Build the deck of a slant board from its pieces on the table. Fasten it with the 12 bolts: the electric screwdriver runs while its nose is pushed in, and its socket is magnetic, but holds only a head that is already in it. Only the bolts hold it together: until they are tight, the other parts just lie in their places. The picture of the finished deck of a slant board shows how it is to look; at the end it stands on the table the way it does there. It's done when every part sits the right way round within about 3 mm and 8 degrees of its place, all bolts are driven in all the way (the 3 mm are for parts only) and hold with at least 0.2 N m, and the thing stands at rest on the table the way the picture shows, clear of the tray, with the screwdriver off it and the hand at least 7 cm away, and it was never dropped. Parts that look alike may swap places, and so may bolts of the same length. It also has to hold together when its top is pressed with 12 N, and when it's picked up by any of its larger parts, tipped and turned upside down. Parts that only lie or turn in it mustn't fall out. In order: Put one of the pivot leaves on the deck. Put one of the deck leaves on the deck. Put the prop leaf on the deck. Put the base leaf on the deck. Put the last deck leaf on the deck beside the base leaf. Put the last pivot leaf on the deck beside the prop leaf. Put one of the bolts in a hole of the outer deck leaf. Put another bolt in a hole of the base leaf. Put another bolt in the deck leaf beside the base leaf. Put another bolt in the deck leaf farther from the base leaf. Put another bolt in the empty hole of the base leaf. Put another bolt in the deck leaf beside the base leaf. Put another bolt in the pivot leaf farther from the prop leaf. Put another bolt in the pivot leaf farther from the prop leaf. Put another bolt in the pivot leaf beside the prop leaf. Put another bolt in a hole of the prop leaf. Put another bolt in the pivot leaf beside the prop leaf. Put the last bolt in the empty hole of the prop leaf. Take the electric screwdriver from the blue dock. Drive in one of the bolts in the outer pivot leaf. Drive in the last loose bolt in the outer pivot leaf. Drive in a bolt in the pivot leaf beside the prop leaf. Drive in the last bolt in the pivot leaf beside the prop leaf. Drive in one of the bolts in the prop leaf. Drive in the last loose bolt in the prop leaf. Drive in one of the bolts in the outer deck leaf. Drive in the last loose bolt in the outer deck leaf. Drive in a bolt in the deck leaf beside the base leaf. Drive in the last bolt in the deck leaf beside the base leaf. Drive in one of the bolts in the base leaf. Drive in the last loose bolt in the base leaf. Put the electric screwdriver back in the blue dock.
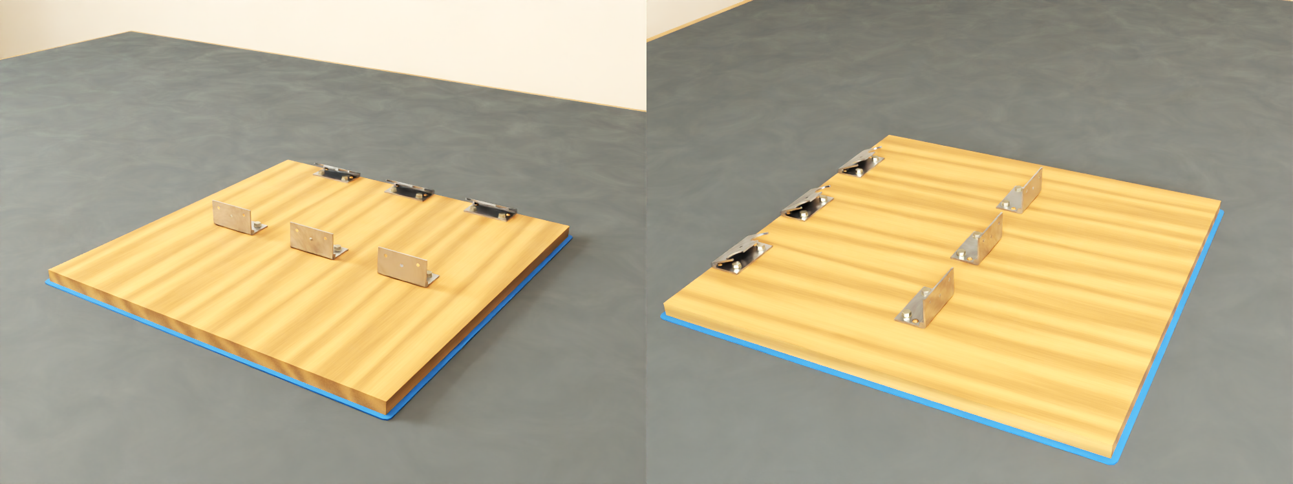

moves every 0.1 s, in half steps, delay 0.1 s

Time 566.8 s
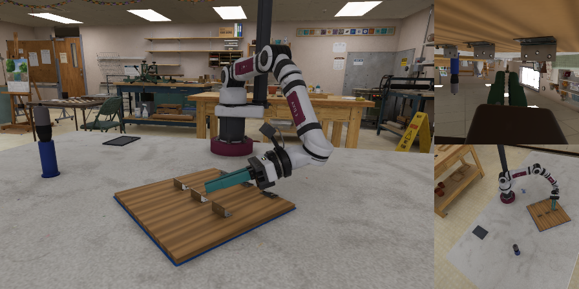C513 R497558384406532489511496401005

R521516492
R508520497502498501500
R501518498
R500512500
